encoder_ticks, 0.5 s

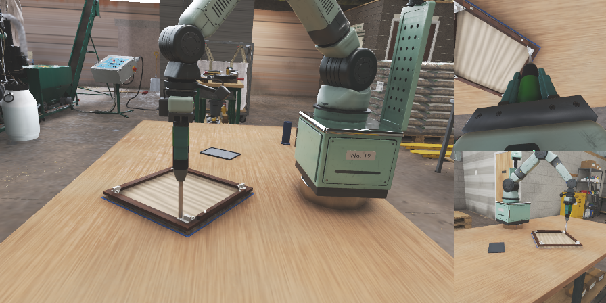R joints -24 41 7 98 -7 42 30, 444 216 192, -1 -1 -100, -9 100 -1, 35. Camera 373 879 396, -4 -96 -29, -100 3 5
1774,2513,2129,3162,1964,2527,2386,35

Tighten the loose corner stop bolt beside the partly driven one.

1777,2507,2129,3174,1965,2515,2384,25
